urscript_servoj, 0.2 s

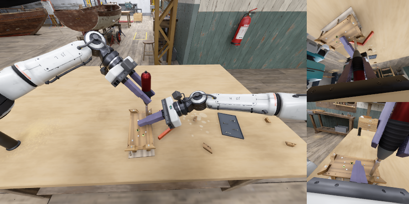R joints 84 39 -107 97 -28 31 -83, 446 42 847, -4 89 -46, 100 5 1, 0. L joints 87 28 -77 74 -54 80 115, 492 2 962, -25 -68 -69, 94 -34 -1, 36. Torso joints 275. Base. Camera 153 -3 1250, 73 -2 -68, -3 -100 0
servoj([1.4683, 0.6843, -1.8613, 1.6997, -0.4915, 0.5382, -1.4482]) # right
rq_move(255) # right
servoj([1.5212, 0.4908, -1.3481, 1.2848, -0.9413, 1.3975, 2.0120]) # left
rq_move(183) # left
set_torso([0.275])
set_base([0.000, 0.000, 0.0000])

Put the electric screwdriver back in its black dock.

servoj([1.4696, 0.6783, -1.8738, 1.6954, -0.4992, 0.5355, -1.4425]) # right
servoj([1.5582, 0.4817, -1.3395, 1.2669, -0.9296, 1.4271, 2.0301]) # left
rq_move(252) # left
set_base([0.000, 0.000, 0.0005])
